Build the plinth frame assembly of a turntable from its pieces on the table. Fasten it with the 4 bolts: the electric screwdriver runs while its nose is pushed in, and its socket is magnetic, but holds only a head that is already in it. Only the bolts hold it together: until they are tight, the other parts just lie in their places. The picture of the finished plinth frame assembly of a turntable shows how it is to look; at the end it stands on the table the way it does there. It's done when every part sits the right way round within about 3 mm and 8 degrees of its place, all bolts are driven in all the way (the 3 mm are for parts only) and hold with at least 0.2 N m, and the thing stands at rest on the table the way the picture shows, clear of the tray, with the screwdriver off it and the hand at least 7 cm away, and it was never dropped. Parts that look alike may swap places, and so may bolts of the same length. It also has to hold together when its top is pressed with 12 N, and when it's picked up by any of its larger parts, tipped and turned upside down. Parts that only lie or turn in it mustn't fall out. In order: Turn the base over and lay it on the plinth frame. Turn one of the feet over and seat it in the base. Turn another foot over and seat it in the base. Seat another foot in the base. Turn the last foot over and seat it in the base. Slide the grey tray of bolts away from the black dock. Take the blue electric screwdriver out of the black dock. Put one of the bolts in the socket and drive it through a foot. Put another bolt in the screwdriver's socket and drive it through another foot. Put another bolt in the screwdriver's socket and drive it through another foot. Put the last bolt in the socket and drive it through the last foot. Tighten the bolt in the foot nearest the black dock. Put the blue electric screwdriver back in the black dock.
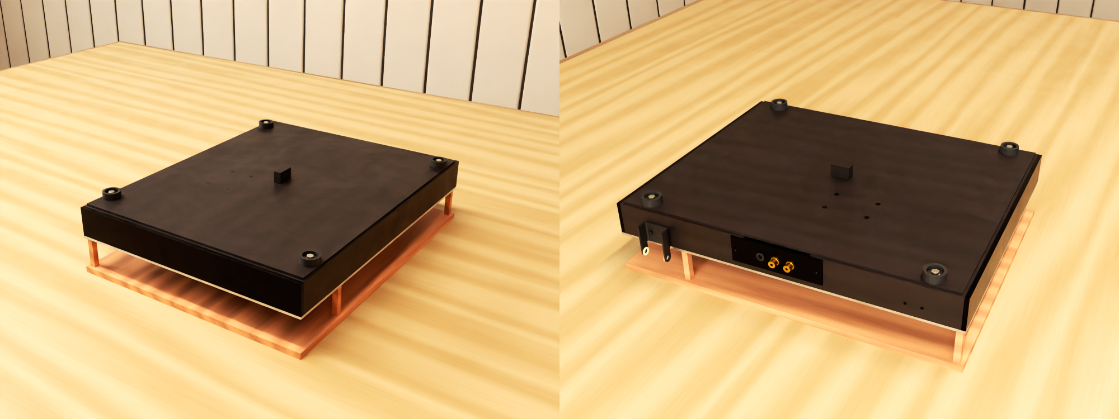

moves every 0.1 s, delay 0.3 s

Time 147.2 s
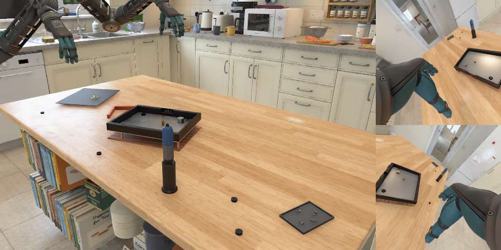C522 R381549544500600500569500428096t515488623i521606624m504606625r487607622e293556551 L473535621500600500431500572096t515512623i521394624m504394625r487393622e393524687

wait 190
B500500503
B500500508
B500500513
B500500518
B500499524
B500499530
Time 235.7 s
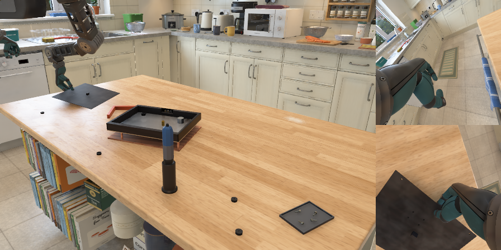C522 R330616673575564485437577513000t516544622i521556625m504557625r487556623e379543629 L243576701501600503479503402015t517475607i517432607m506457574r490459566e175510611

hold
hold
hold
hold
hold
hold
hold
hold
hold
hold
hold
hold
hold
hold
Rt502510496
hold
hold
hold
hold
hold
hold
hold
hold
hold
hold
hold
hold
hold
hold
hold
Rm500498500
hold
hold
Rm500498499
hold
hold
hold
hold
hold
hold
hold
hold
hold
hold
hold
hold
hold
hold
hold
hold
hold
hold
hold
hold
hold
hold
hold
hold
hold
hold
hold
hold
hold
hold
hold
hold
Rm500497499
Rt502509497
hold
hold
Rt502510496m500498498r501494497
hold
hold
hold
hold
hold
hold
hold
hold
hold
hold
hold
hold
hold
Ri500491497
hold
hold
hold
hold
hold
hold
hold
hold
hold
hold
hold
hold
Rm500498499
hold
hold
hold
hold
hold
Ri499491496
hold
hold
hold
hold
hold
hold
hold
hold
hold
hold
hold
hold
hold
hold
hold
hold
hold
hold
hold
hold
hold
hold
hold
hold
hold
hold
hold
hold
hold
hold
hold
hold
hold
hold
hold
Rt501509497
hold
hold
Rt501510496
Rr501495498
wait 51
Rm501498500
hold
Rt502509496
Rm500498499
hold
hold
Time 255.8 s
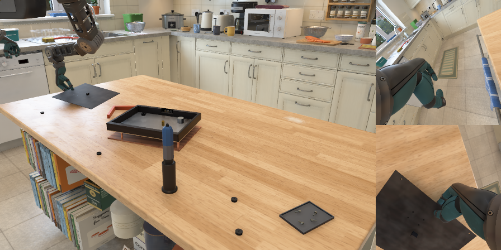C522 R331616673575565485437576513000t516543622i521556625m505556625r487556623e379543629 L243576701501600503479503402015t517475607i517432607m506457574r490459566e175510611

hold
hold
hold
hold
hold
hold
hold
hold
Rt502509497
hold
hold
hold
hold
hold
hold
Rm500498499
hold
hold
hold
hold
hold
hold
hold
hold
Ri499491497
hold
hold
hold
hold
hold
Rr500495498
hold
hold
hold
hold
hold
hold
hold
hold
hold
hold
hold
hold
hold
hold
Rr501494498
Rt501509497
hold
hold
hold
hold
hold
hold
hold
hold
hold
hold
hold
hold
hold
hold
hold
hold
hold
Rt502509497
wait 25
Rr501494497
hold
hold
R500498500i500492497
R501494500501500501500
R503488500501501502500
R505481499501501504500
R508474498501501505500
R513468497502501506500
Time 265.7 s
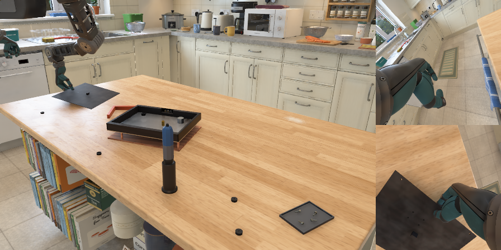C522 R330615673575565485437576513000t516543623i521556625m504556625r487556623e380543629 L243576701501600503479503402015t517475607i517432607m506457574r490459566e175510611

R517464495502502507500r501495498
R520464493502502507500m500498499
R521466491501502507500
R521468492501502508500t502510496
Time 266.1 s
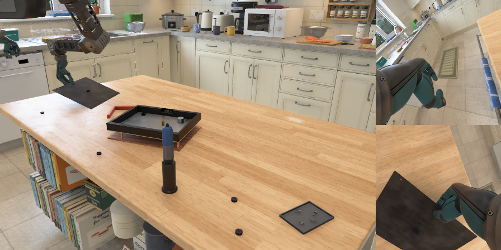C522 R333605672570570485432571515000t516543623i521555625m504556625r487555623e389543627 L243576701501600503479503402015t517475607i517432607m506457574r490459566e175510611

R522469493502502509500
R526471493503502510500
R529474492503502511500t501510496
R531477491503501513500r500497499
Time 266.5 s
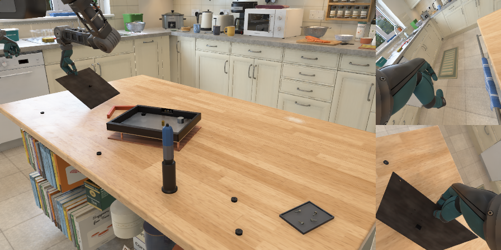C522 R341591669561578485425563519000t516543623i521555625m504556625r487554623e402541622 L243576701501600503479503402015t517475607i517432607m506457574r490459566e175510611

R533480490503501514500i500492497
R534482490503502514500
R536483489504502515500
R537486490504502515500
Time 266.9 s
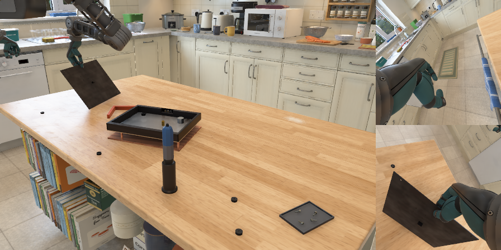C522 R352581666547587488416549523000t517543623i521555625m504556625r487554622e418537612 L243576701501600503479503402015t517475607i517432607m506457574r490459566e175510611

R538489490504502515500
R537492492504501515500i499491497
R535494492504501515500
R531495492504501513500r501499500
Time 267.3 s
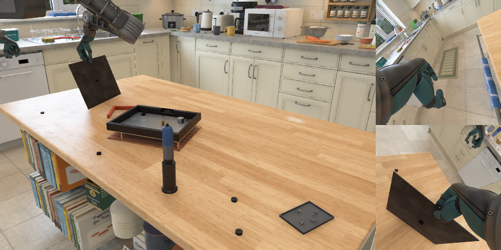C522 R365574662528596493408529527000t517543623i521555625m504555625r487553622e435526596 L243576701501600503479503402015t517475607i517432607m506457574r490459566e175510611

R524497493503502511500i499491496
R517498494502501508500
R510499496502501505500
hold
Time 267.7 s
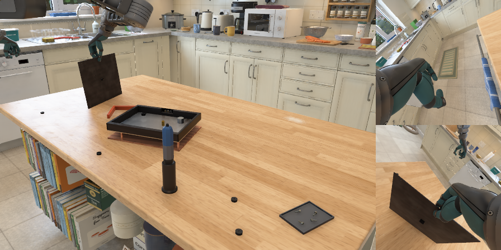C522 R379571659508600498405508529000t517543623i521556625m504555625r487553622e446508581 L243576701501600503479503402015t517475607i517432607m506457574r490459566e175510611

R501500500500500500500
hold
hold
hold
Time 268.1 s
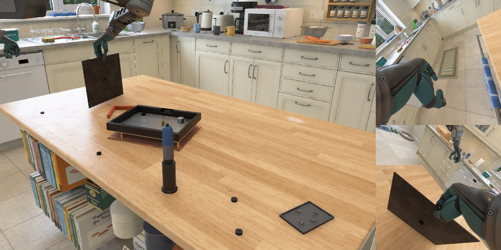C522 R383570657500600501405499531000t517543623i521555625m504555625r488553623e449499577 L243576701501600503479503402015t517475607i517432607m506457574r490459566e175510611

hold
Rt500511496
hold
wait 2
Rt500511495r500499500
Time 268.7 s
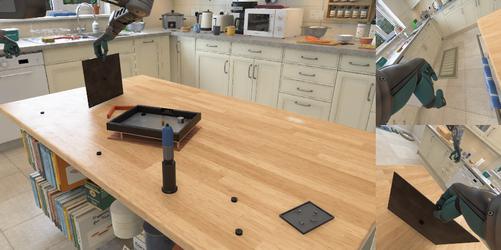C522 R383570657500600501405500530000t517543623i521556625m504555625r488553623e449499577 L243576701501600503479503402015t517475607i517432607m506457574r490459566e175510611

hold
hold
Rr500500499
hold
Rr500499499
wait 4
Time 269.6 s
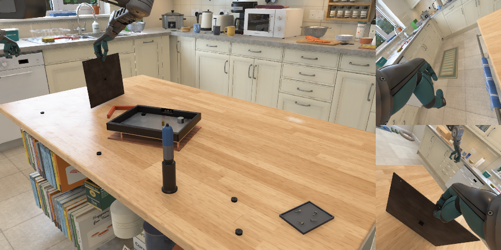C522 R383570657500600501405500530000t517543622i521556625m504555625r487554622e449499577 L243576701501600503479503402015t517475607i517432607m506457574r490459566e175510611

Rm500499500r500499500
hold
hold
hold
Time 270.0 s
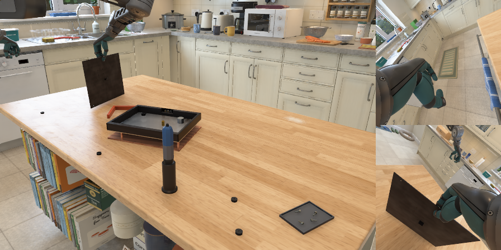C522 R383570657500600501405500530000t517543622i521556625m504555625r487554622e449499577 L243576701501600503479503402015t517475607i517432607m506457574r490459566e175510611

Rr500498499
hold
hold
Rr500499500
hold
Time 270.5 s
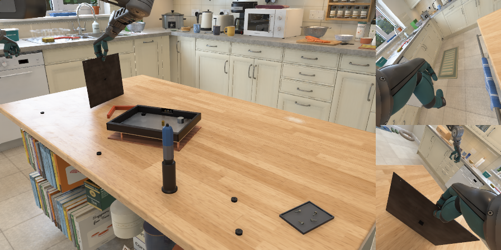C522 R383570657500600501405500530000t517543622i521556625m504556625r487554623e449499577 L243576701501600503479503402015t517475607i517432607m506457574r490459566e175510611

hold
hold
hold
hold
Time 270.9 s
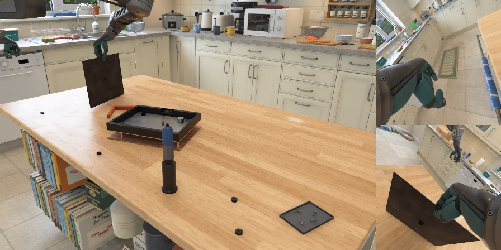C522 R383570657500600501405500530000t516543622i521556625m504555625r487554623e449499577 L243576701501600503479503402015t517475607i517432607m506457574r490459566e175510611

Rt500511495
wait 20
Rr501500500
hold
Rr500499500
hold
Rt499511496
hold
hold
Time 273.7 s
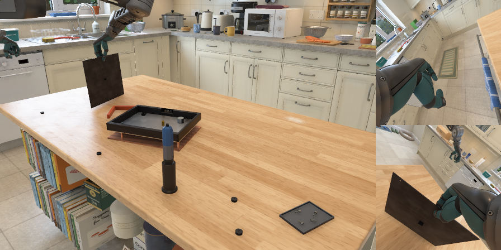C522 R383570657500600501405500530000t516543622i521556625m504556625r487554623e449499577 L243576701501600503479503402015t517475607i517432607m506457574r490459566e175510611

hold
hold
Rt500511495
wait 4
Rt500508497i500492497m500500499
Rt500506498i500494498m499500500
R500500500t500504499i500495498r501498499
R500501500t499503499
R500503500t499502499i499496499m501499499
R500504500i499497499
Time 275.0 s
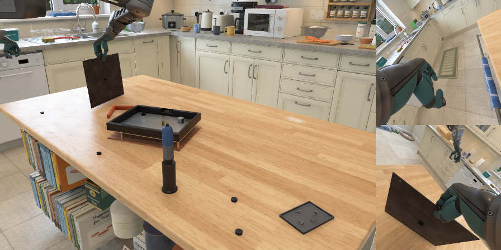C522 R383570657500600501405500530000t516543623i521556625m504556625r487554623e449499577 L243576701501600503479503402015t517475607i517432607m506457574r490459566e175510611

R500504500t499502499
R500504499
R500504499m500501500
R500504499
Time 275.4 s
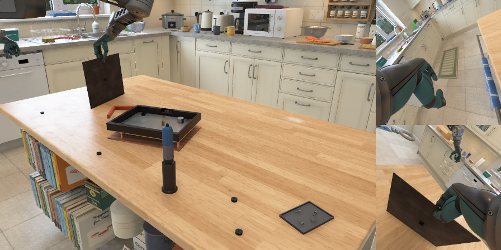C522 R383571657500600501405500530000t516541623i521556625m504555624r488553623e449500577 L243576701501600503479503402015t517475607i517432607m506457574r490459566e175510611

Rt500502500
hold
Ri500499500r500498499
hold
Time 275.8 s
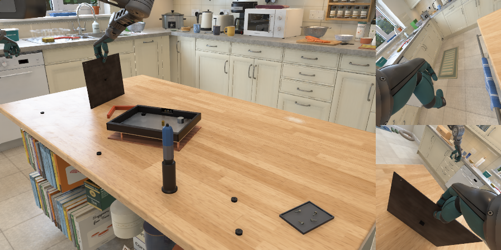C522 R383572657500600501405500530000t515541623i521555625m505556624r488553623e449500577 L243576701501600503479503402015t517475607i517432607m506457574r490459566e175510611

Rt501502499r500499499
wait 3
Rr500500501
hold
Rt501503499i500498499r500499500
Rt501508498i500495498m500498500r500498498
Rt502515495i500492497m500496499
Rt502517493i500491497r500497499
Ri499490496m500497499r501498499
Ri499489496r501497499
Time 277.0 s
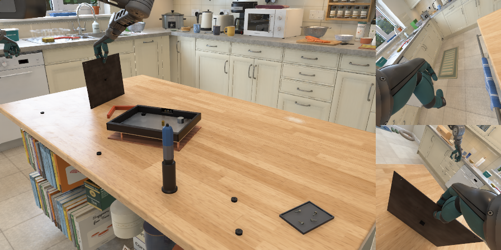C522 R383573657500600501405500530000t516541623i521555625m505556624r487552622e449501577 L243576701501600503479503402015t517475607i517432607m506457574r490459566e175510611

R500498500
R500493499r500498499
R500488499
R500480500t502516493
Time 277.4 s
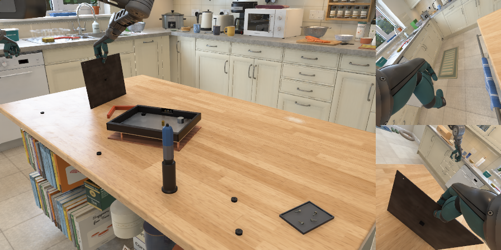C522 R383573657500600501405500530000t516543623i521556625m504554624r488552622e449501577 L243576701501600503479503402015t517475607i517432607m506457574r490459566e175510611

R500471501r500499500
R500465501
R500463500i499488495
R499463500r500498499
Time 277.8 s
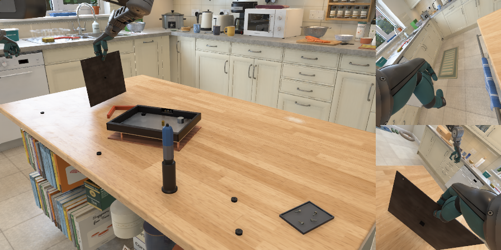C522 R383568656500600501405500530000t516543623i521555625m504554624r487552622e450497577 L243576701501600503479503402015t517475607i517432607m506457574r490459566e175510611

R500464499499500500500
R500471500
R501479501
R500489501r501499500
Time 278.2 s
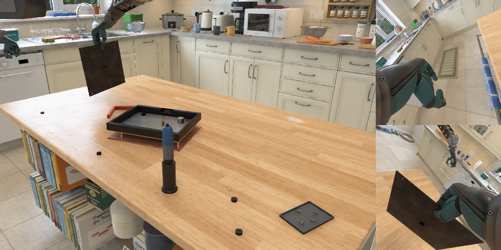C522 R383553657500600501405500530000t516543623i521555625m504554624r487552622e452484578 L243576701501600503479503402015t517475607i517432607m506457574r490459566e175510611

hold
hold
hold
hold
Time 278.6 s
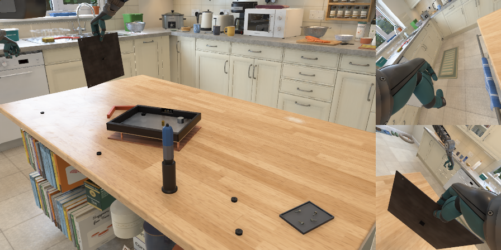C522 R383544657500600500405500530000t516543623i521555625m504554624r487552622e453475578 L243576701501600503479503402015t517475607i517432607m506457574r490459566e175510611

hold
Rt502517493
hold
hold
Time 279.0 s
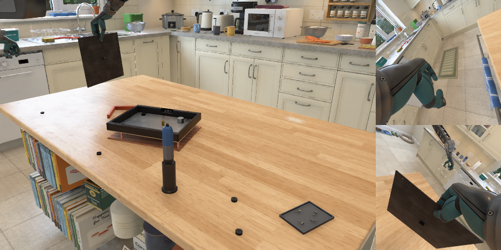C522 R383544657500600500405500530000t516543623i521555625m504554624r488552622e453475578 L243576701501600503479503402015t517475607i517432607m506457574r490459566e175510611

Rt502517492
Rr500499500
Ri499488495
hold
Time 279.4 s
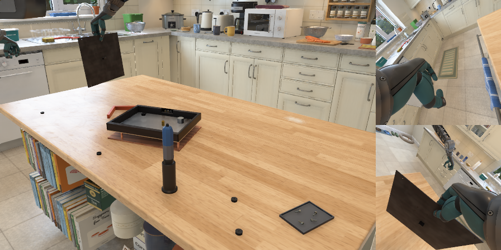C522 R383544657500600500405500530000t516543623i521555625m504554625r488552622e453475578 L243576701501600503479503402015t517475607i517432607m506457574r490459566e175510611

hold
hold
hold
Rm500498499
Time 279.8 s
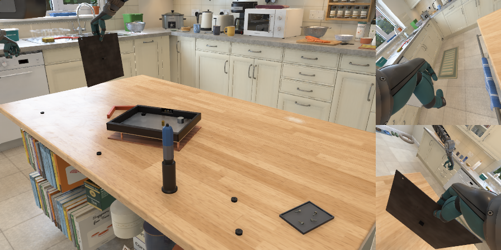C522 R383544657500600500405500530000t516543623i521555625m504554625r488553623e453475578 L243576701501600503479503402015t517475607i517432607m506457574r490459566e175510611

hold
hold
hold
Rr500499500
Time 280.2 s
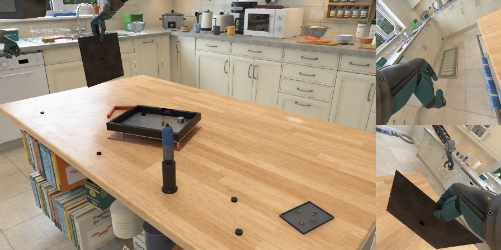C522 R383544657500600500405500530000t516543623i521555625m504554625r488553623e453475578 L243576701501600503479503402015t517475607i517432607m506457574r490459566e175510611

Ri499487495
hold
Rr500500499
hold
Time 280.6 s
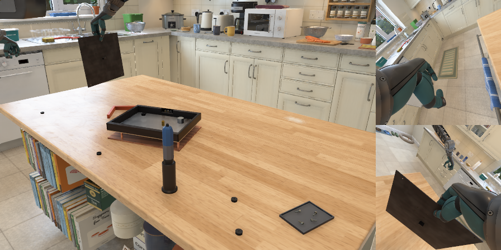C522 R383544657500600500405500530000t516543623i521555625m504555625r487553623e453475578 L243576701501600503479503402015t517475607i517432607m506457574r490459566e175510611

Rr500499500
hold
Rr500498500
Rt502517492r500499500
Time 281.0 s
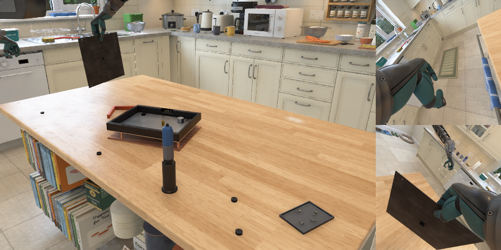C522 R383544657500600500405500530000t516543623i520555625m504555625r487553623e453475578 L243576701501600503479503402015t517475607i517432607m506457574r490459566e175510611

Rr500500499
hold
hold
Rr500498500
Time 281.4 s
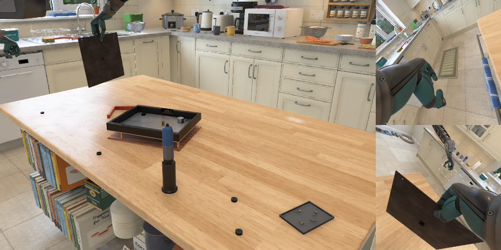C522 R383544657500600500405500530000t516543623i520555625m504555625r487553623e453475578 L243576701501600503479503402015t517475607i517432607m506457574r490459566e175510611

Ri500487494
hold
Rr501500500
hold
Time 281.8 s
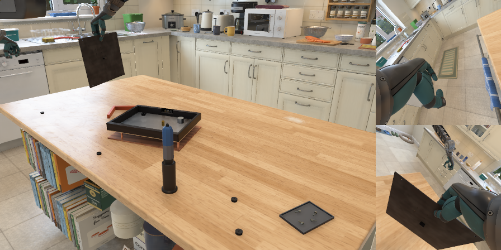C522 R383544657500600500405500530000t516543623i520555625m504555625r487554623e453475578 L243576701501600503479503402015t517475607i517432607m506457574r490459566e175510611

Rr500499499
Rr500498499
Rr500497499
hold
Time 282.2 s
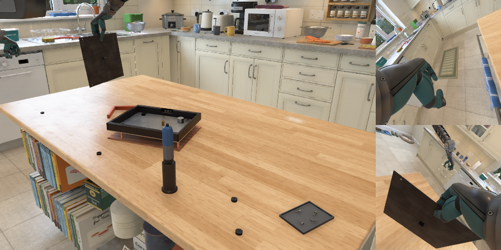C522 R383544657500600500405500530000t516543623i521555625m504555625r487554624e453475578 L243576701501600503479503402015t517475607i517432607m506457574r490459566e175510611

Rr500498499
Rr500499500
hold
hold
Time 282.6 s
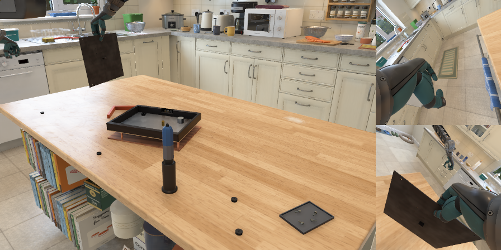C522 R383544657500600500405500530000t516543623i521555625m504555625r487554623e453475578 L243576701501600503479503402015t517475607i517432607m506457574r490459566e175510611

hold
hold
hold
Rm500498500
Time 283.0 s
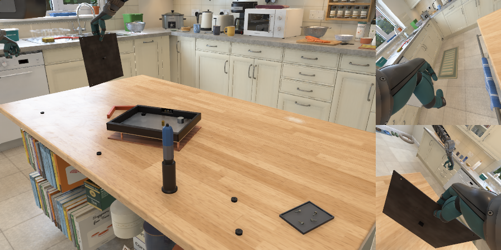C522 R383544657500600500405500530000t516543623i521555625m504555625r487554624e453475578 L243576701501600503479503402015t517475607i517432607m506457574r490459566e175510611

hold
hold
hold
hold
hold
